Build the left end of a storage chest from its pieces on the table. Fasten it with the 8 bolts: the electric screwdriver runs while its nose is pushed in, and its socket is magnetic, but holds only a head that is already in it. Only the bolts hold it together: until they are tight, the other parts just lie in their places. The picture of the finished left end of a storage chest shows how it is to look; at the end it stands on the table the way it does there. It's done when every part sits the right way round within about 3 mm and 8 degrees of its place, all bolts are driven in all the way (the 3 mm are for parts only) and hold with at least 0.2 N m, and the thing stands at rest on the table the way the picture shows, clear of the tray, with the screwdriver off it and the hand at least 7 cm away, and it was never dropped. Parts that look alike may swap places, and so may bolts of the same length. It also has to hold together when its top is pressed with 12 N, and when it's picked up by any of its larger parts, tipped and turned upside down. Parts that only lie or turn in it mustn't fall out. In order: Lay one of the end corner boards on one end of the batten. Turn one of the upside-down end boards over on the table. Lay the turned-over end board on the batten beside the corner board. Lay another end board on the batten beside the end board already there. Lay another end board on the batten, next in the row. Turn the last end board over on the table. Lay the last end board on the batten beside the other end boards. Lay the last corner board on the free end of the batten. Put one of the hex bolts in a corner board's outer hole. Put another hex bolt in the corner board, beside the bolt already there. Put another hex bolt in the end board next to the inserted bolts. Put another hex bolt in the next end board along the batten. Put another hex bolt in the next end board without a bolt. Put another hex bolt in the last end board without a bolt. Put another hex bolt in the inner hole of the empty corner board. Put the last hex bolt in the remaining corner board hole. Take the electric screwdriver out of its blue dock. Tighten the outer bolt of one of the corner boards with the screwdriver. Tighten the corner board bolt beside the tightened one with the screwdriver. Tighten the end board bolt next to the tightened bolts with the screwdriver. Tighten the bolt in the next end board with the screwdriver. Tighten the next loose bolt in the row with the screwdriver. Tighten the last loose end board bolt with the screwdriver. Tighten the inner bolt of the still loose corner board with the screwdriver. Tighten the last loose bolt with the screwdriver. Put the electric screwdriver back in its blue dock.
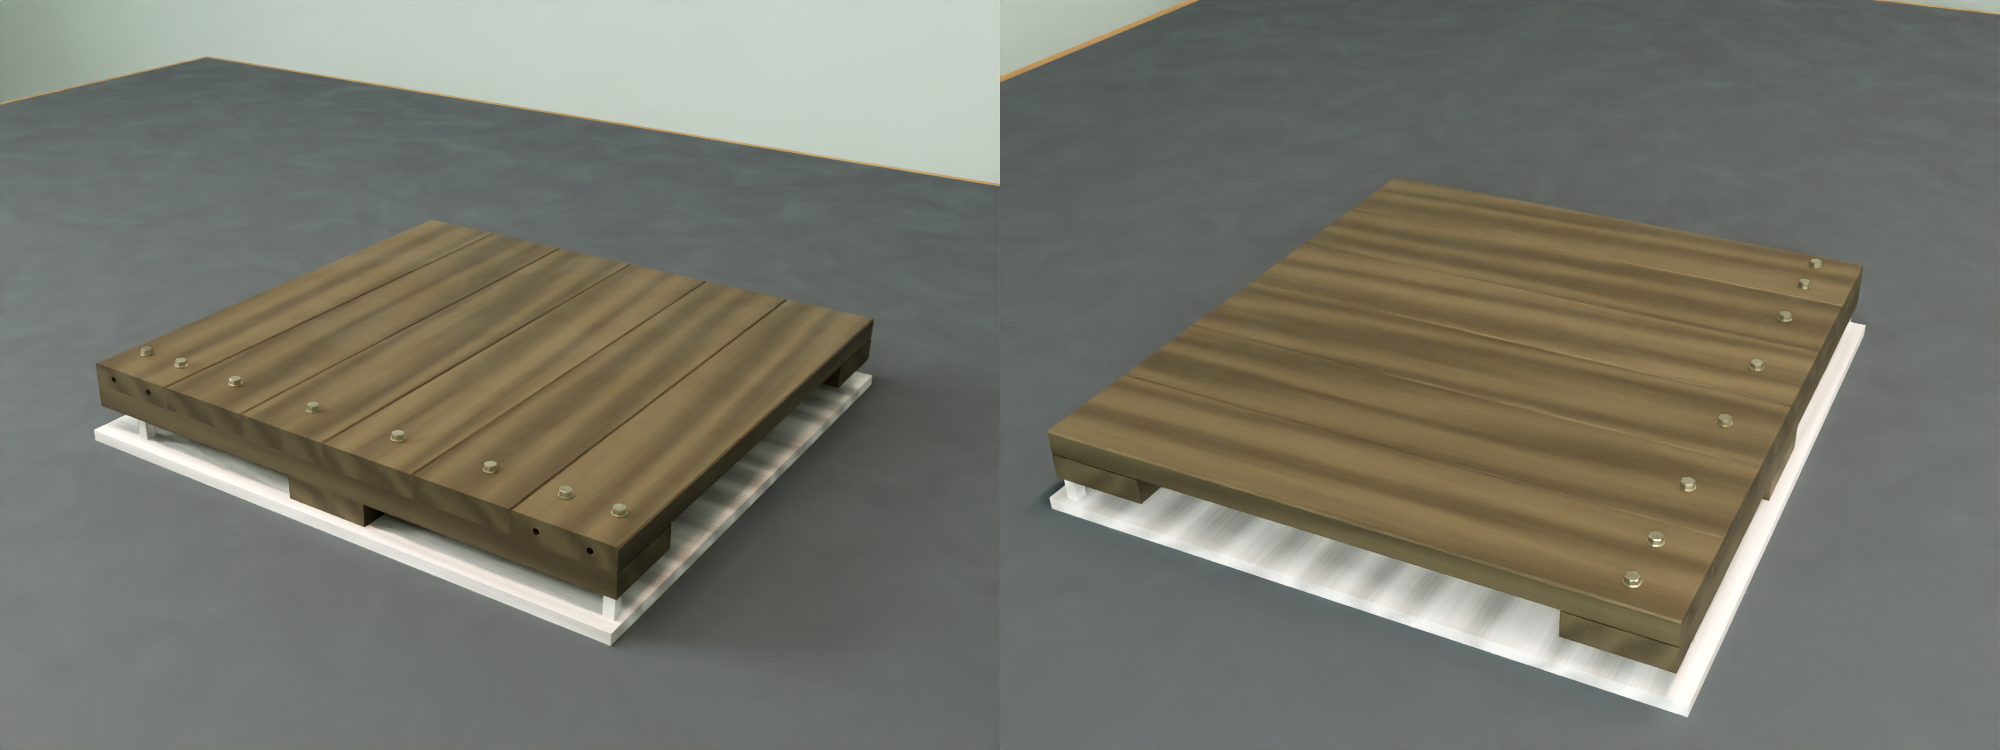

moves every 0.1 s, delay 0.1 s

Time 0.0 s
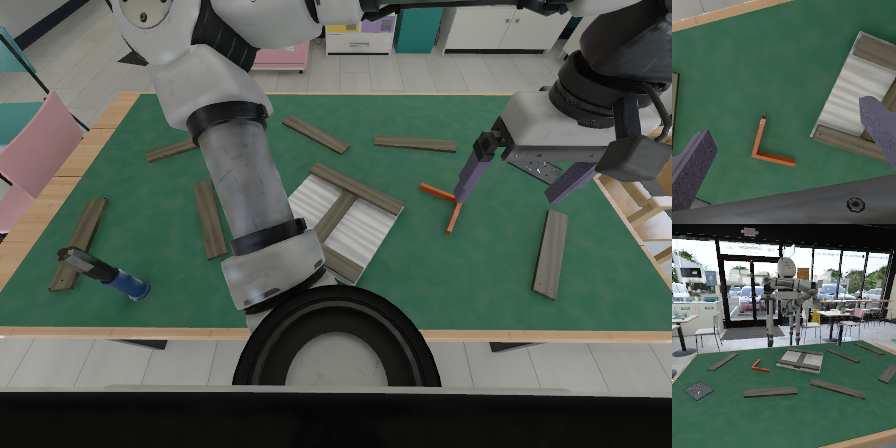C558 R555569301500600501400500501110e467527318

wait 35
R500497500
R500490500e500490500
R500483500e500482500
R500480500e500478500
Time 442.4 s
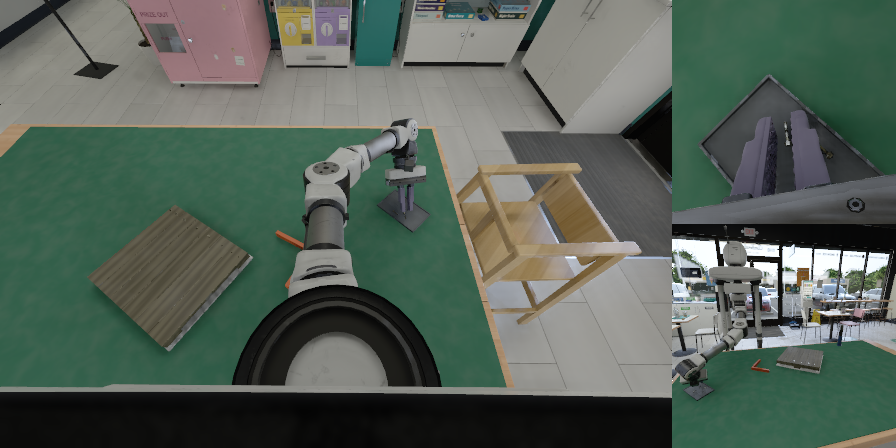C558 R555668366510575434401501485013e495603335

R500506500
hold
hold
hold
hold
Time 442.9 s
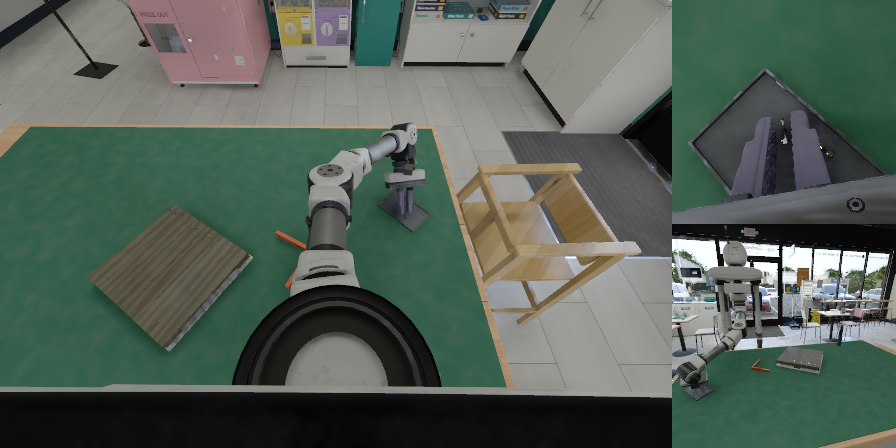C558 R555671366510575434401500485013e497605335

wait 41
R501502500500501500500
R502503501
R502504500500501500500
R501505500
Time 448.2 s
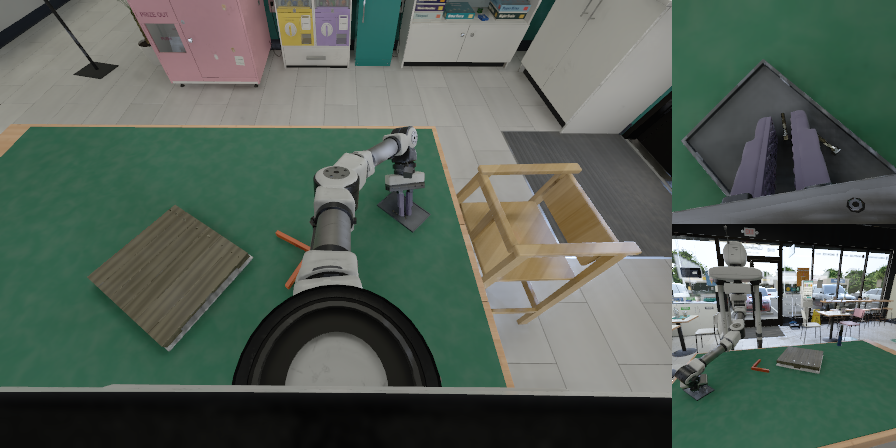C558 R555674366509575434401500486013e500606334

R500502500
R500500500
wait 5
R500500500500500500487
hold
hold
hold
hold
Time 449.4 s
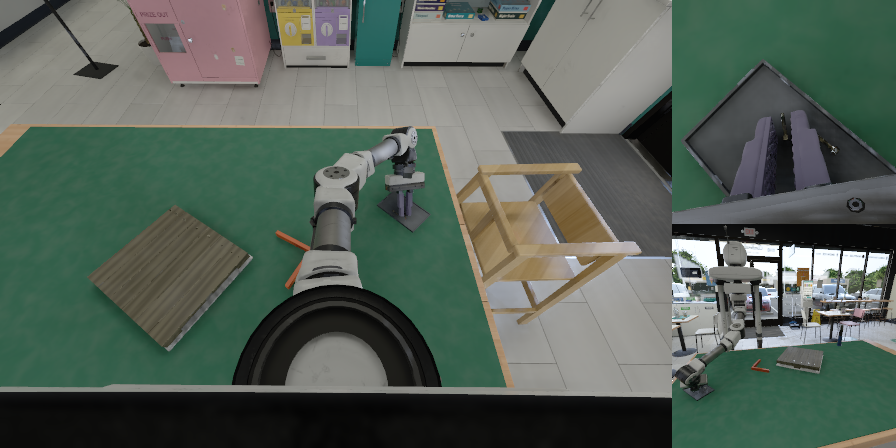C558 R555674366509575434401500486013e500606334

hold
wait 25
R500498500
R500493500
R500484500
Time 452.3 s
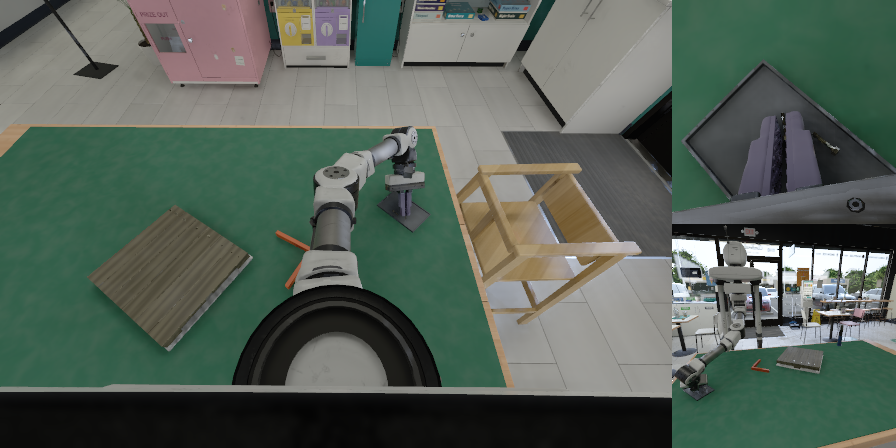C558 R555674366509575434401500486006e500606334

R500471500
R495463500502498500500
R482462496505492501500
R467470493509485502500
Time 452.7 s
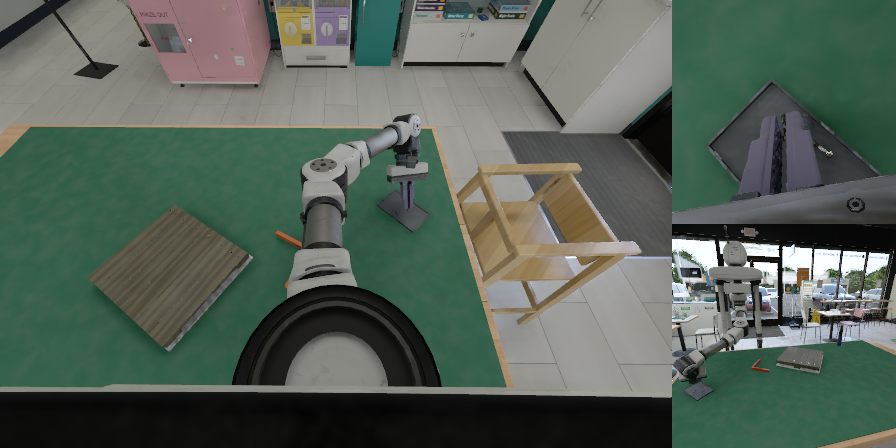C558 R554662366510576436401500485006e494601335

R455484490512479503500
R450496489513476505500
R448501488513475506500
R448501488513475507500
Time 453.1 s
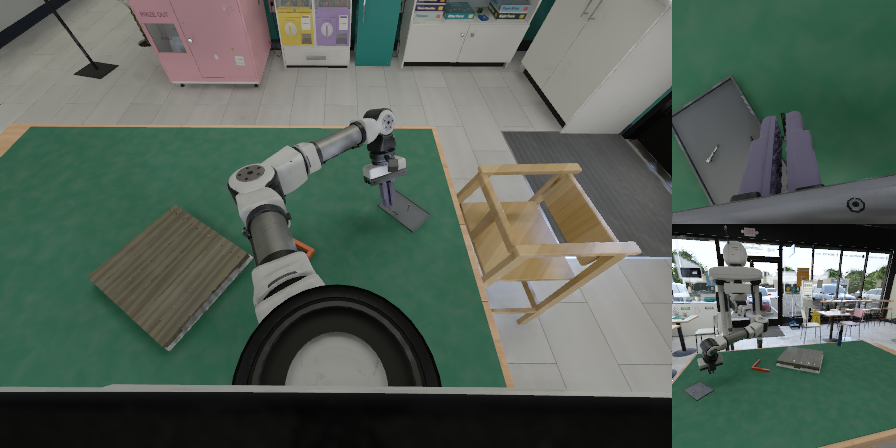C558 R536656362521587455410500456006e462599328

R449500488513475509500
R449499489512475510500
R449500489511476511500
R449500489509476512500
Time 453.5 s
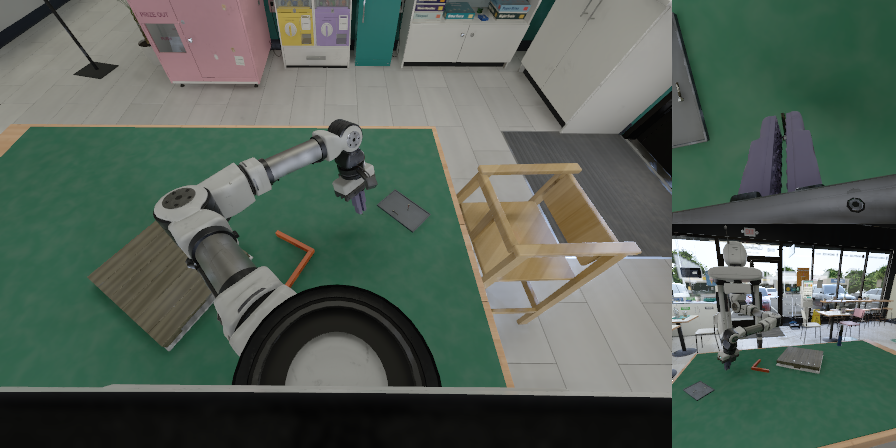C558 R516656357522596480431500428006e437595312

R449500488508476514500
R449500489507475514500e475485467
R449500489507475515500
R449500489505475515500
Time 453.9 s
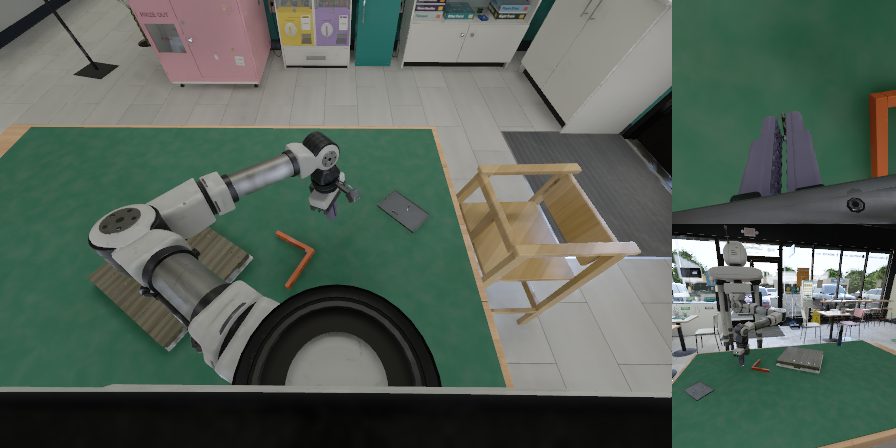C558 R495657353507600496460500408006e424589297

R448500488504476516500
R448499488502476516500e489486481
R448499488501476516500
R449500488500475516500
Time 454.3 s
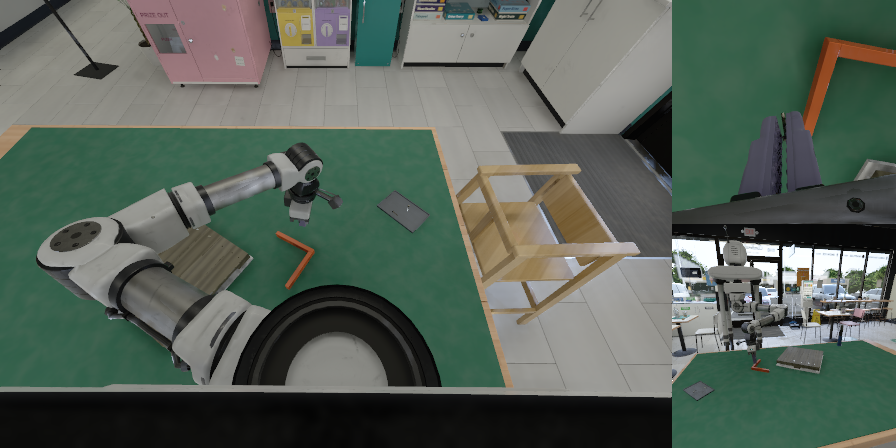C558 R474657348486599500493499400006e418583287

R449501488498475516500
R449500489497475516500
R449500489495476515500e499494498
R450499488494476515500
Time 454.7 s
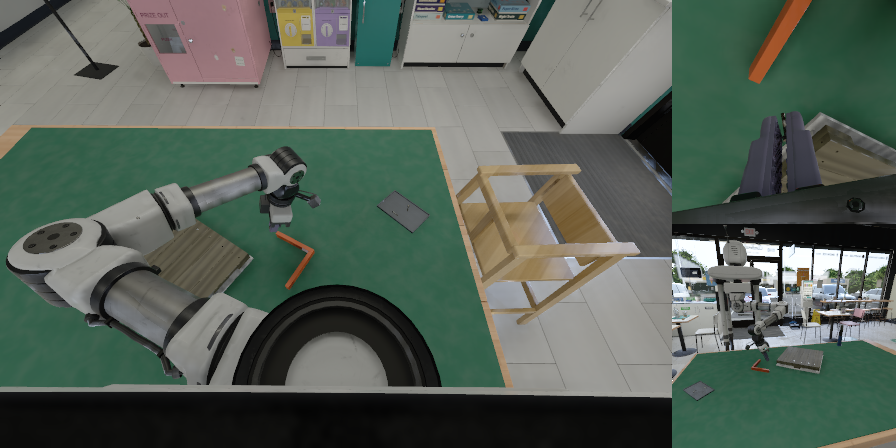C558 R453658343466593489529499404006e416578283

R450500488493476515500e503485506
R450499488492476514500e504481510
R453499490492477512500e506482512
R459499491492480510500e507484514
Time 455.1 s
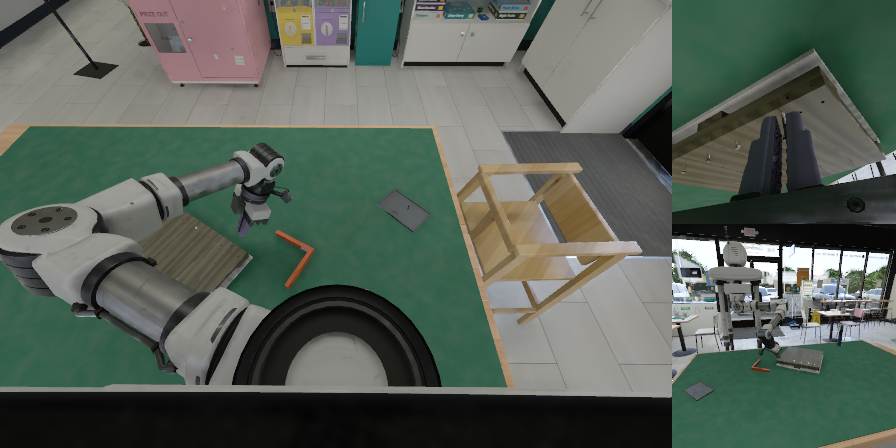C558 R432657338456583466559499420006e417573285

R467502492493484508500
R477501495495489506500
R487508497497494503500
R493512499499497502500
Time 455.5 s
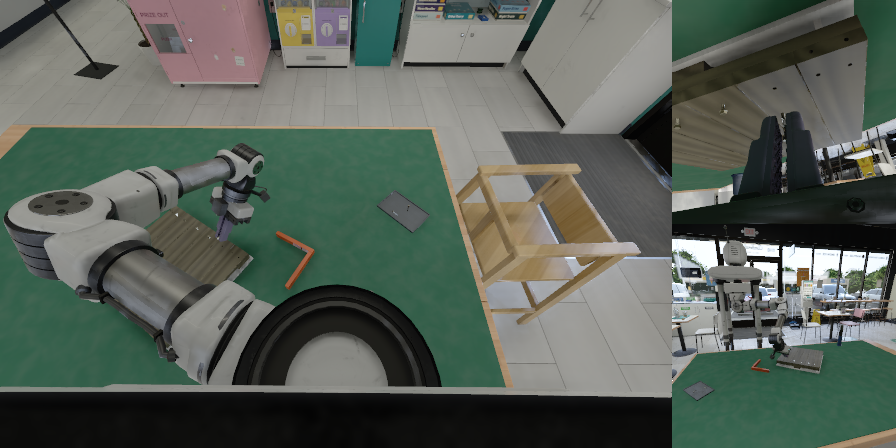C558 R420658336456575450575499434006e419570289

R498513500
R500511500500500500500
hold
hold
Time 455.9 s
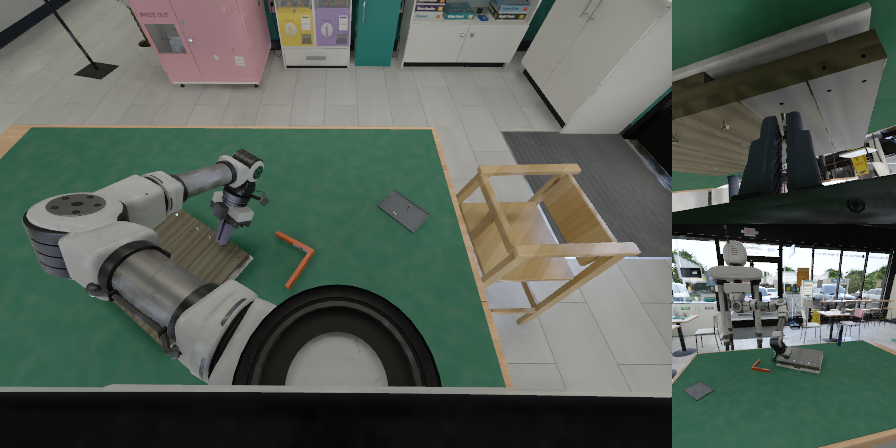C558 R419663336457574449576500435006e419574291

hold
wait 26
R500501500
R500502500501500501500
R500503500
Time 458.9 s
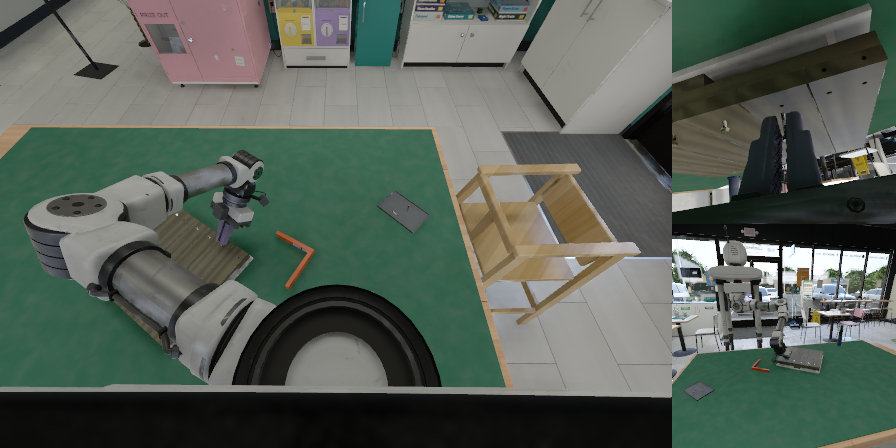C558 R419663336457574449576500435006e419574291

R500503500
R500503500
hold
R500502500
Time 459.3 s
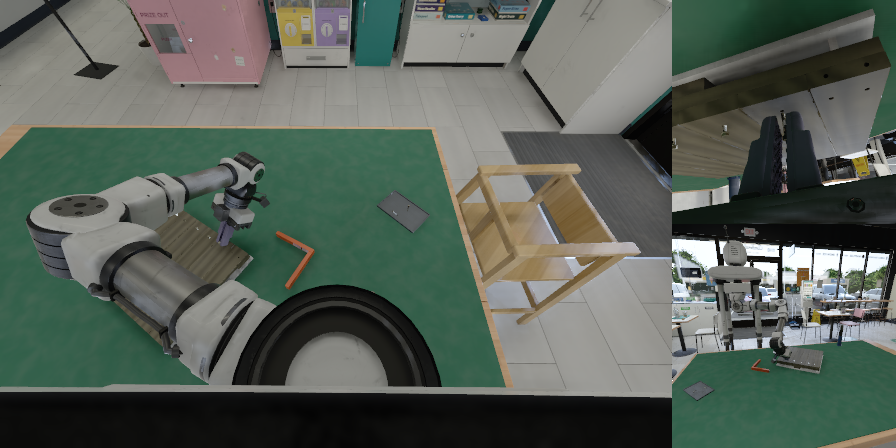C558 R419664336456574450576501435006e419574291

R500502501
R500503500
R500502500
R500502500
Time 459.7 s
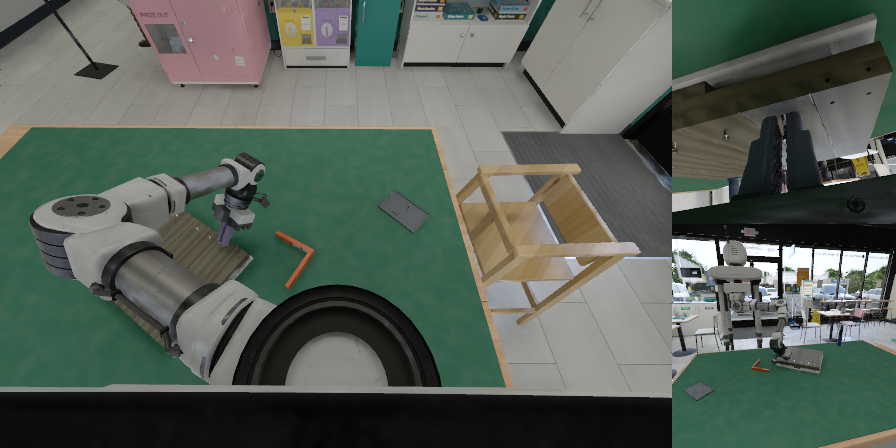C558 R419665336456574450576501435006e419575291

hold
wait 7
R500500500500500500515
R500500500500500500507
hold
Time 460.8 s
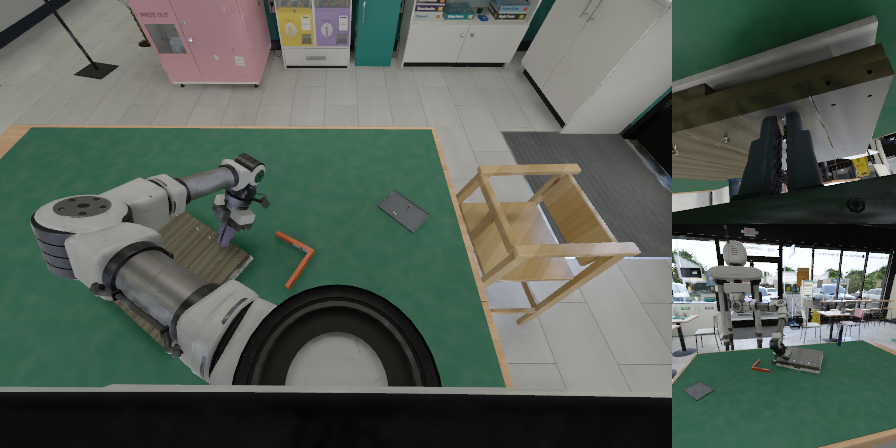C558 R419665336456574450576501435006e419575291

hold
hold
hold
hold
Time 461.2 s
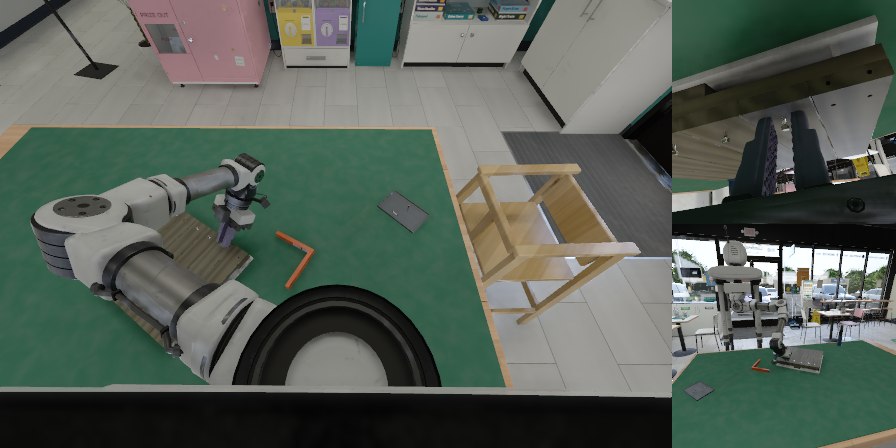C558 R419665336456574450576501435013e419575291

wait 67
R500495500
R500490500
R507485502501502498500
R516483504504505495500
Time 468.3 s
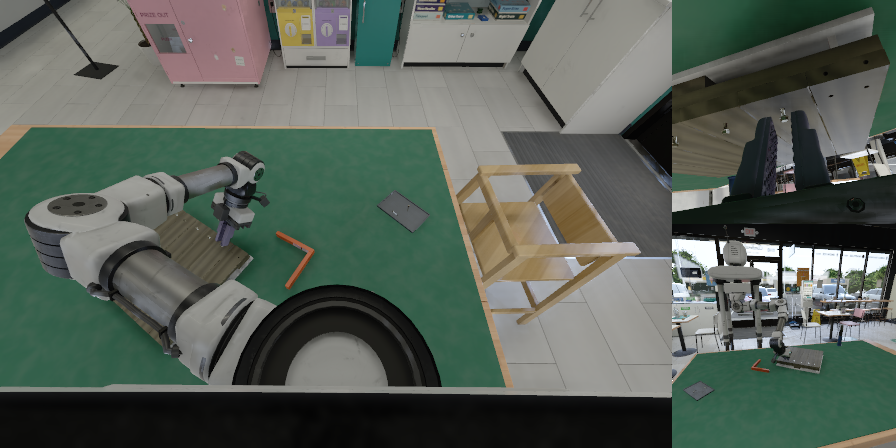C558 R419663336456574450576501435013e419574291

R529487508507510491500
R541494510510515488500
R548499512511518486500
R550500513512518485503e495503489
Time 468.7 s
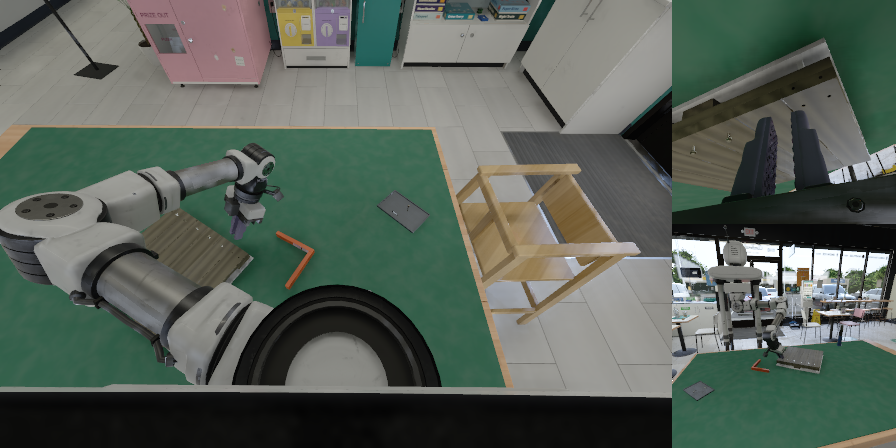C558 R433658339460585466564499423013e418569287

R551500515511518484500
R551500514510518483500
R551500514508518482496
R551501513507518482495
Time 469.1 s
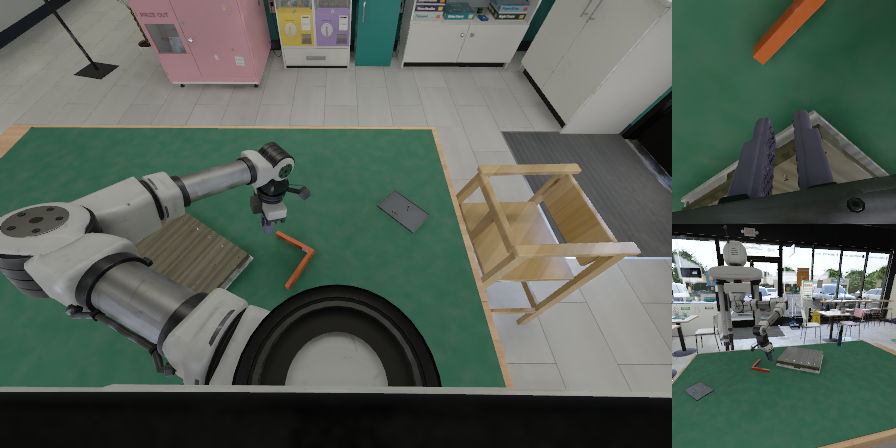C558 R453658345474596488542500409016e416571284

R550501514506519482500e499519499
R551500513505519481505
R550500513504518481500
R550500513502518480500
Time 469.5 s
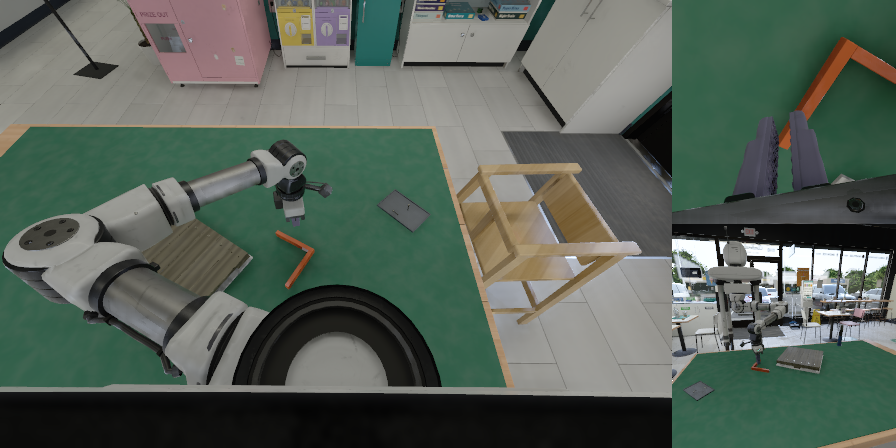C558 R474657350498600499516500401011e416577284

R551501513501518480500
R550501513500518480500
R550500513499518481500
R549499513498519481503
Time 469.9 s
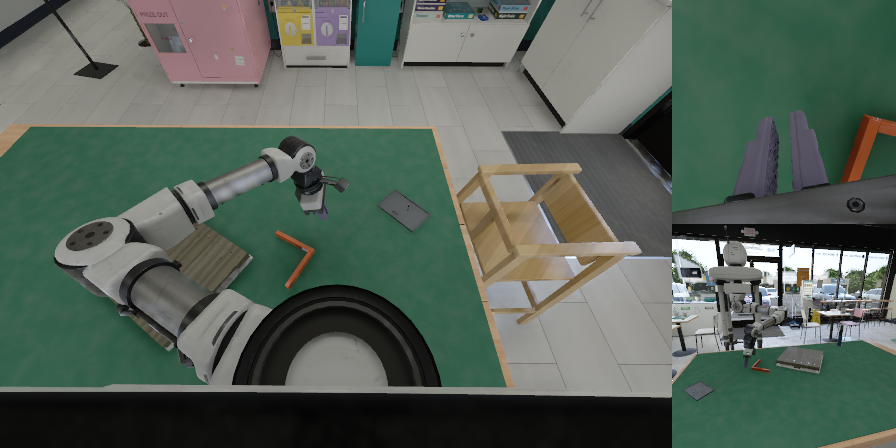C558 R494657355525597497491499400011e419586289

R550500513497519481500e523531526
R550500513495518481496
R551501513493518482500
R551501514493518482500
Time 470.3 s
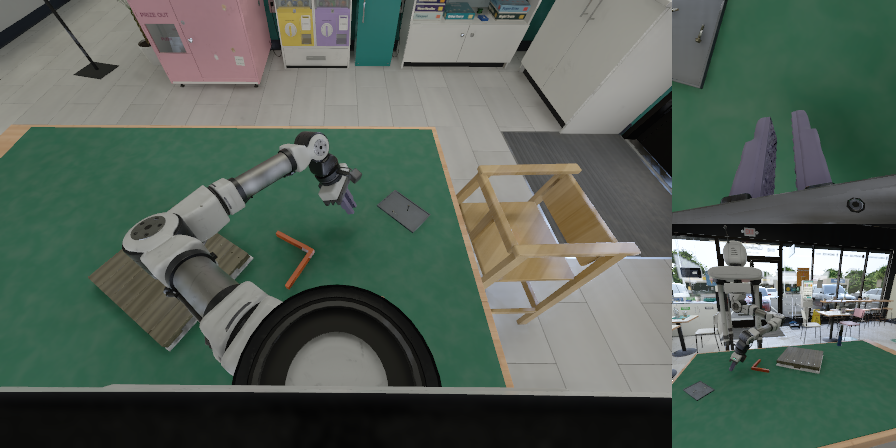C558 R515658360547587482465500406014e428598299

R551501514492518483505
R550500513491518484500
R546500512491517485500
R541501511491515487500
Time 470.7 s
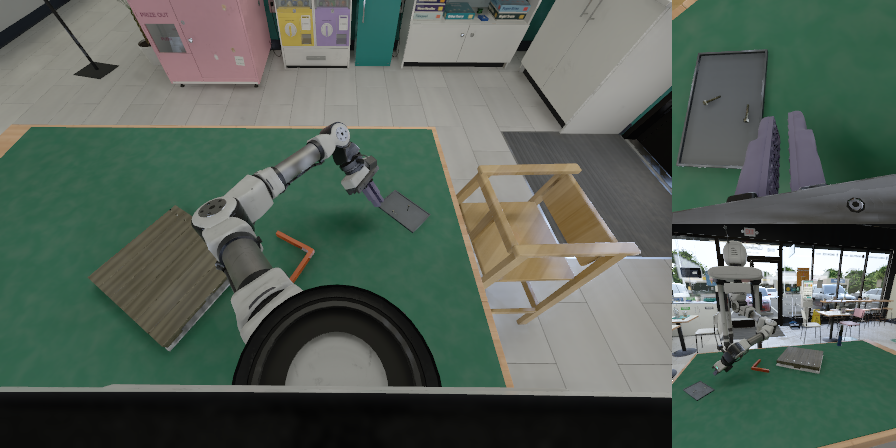C558 R535657366557570458442500419009e446607315

R532507508493511491500
R523515505495508494500
R512522503497504497500
R505526501
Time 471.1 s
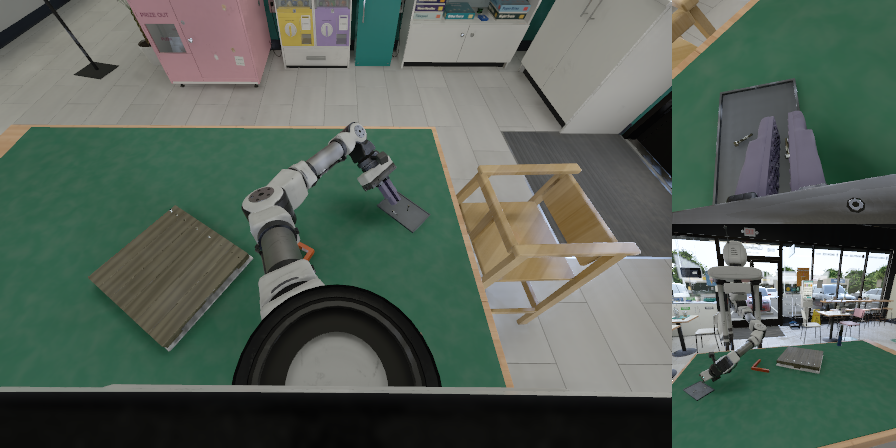C558 R547661369558559443430500429009e466611325

R501525500500500500500
R500520501
R500512501
hold
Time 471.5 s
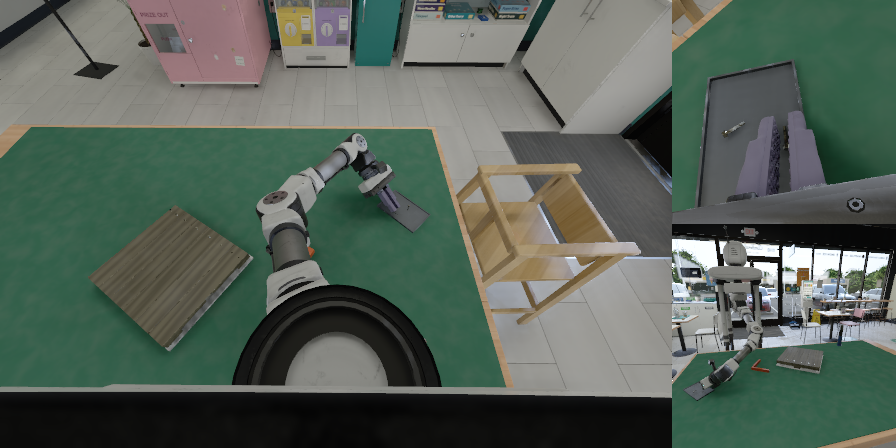C558 R548670369558558443430500429009e472614326

hold
hold
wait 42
R501501500
R502502501
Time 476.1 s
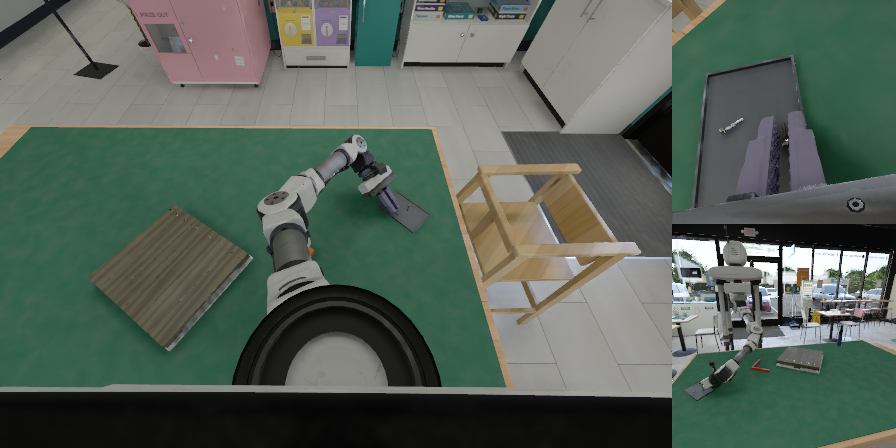C558 R547671369558558443430500429009e472615326

R502504502
R501504502
R501504500
R501504500
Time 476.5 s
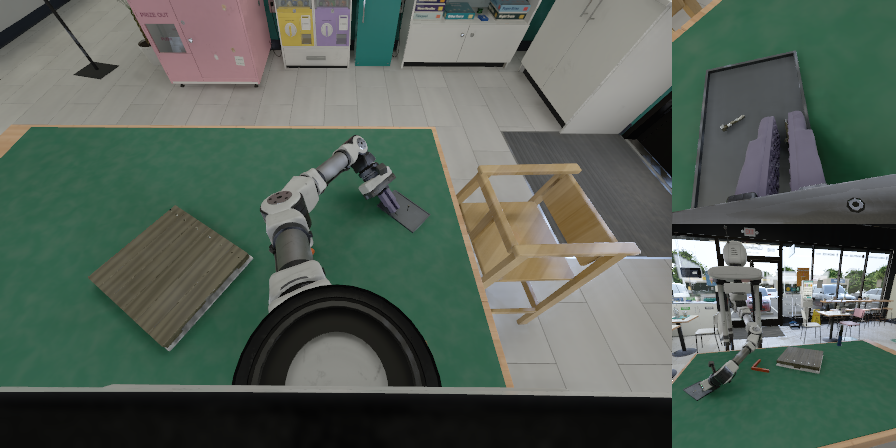C558 R548672370558558443430500429009e473615326

R500504500
R500503500
R500502500
R500502500
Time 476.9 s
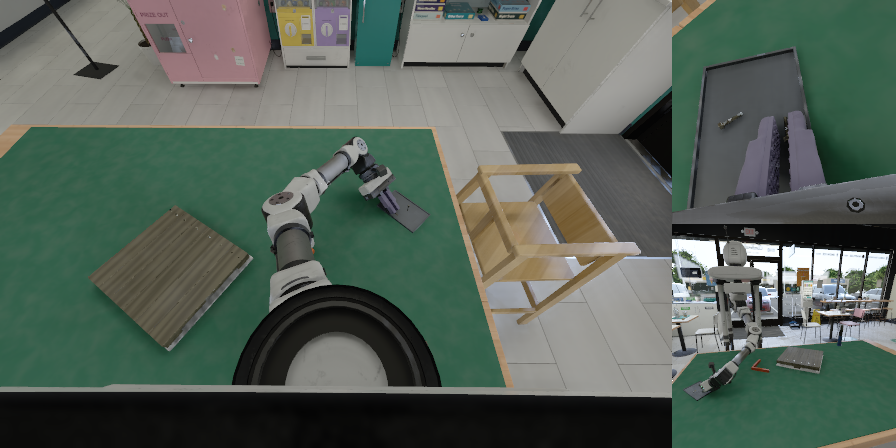C558 R548674370558558443430500429009e474616326

R500502500
R500502500
R500502500
hold
R500500500
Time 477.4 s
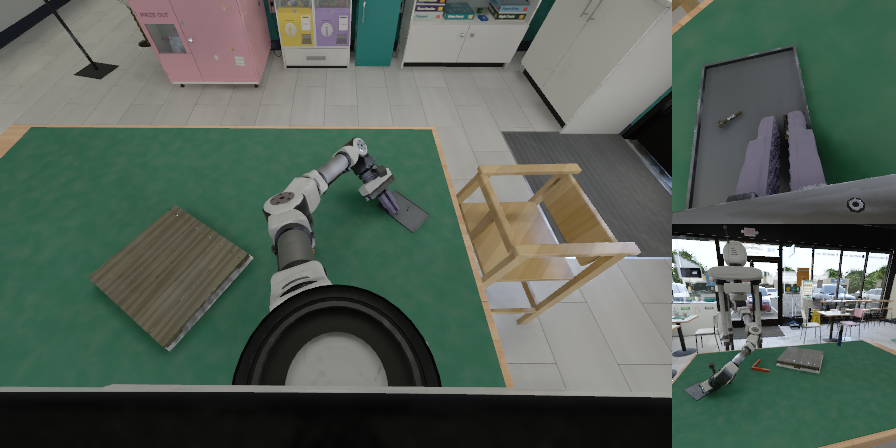C558 R548674370558558443430500429009e475616326

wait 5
R500500500500500500491
hold
hold
hold
hold
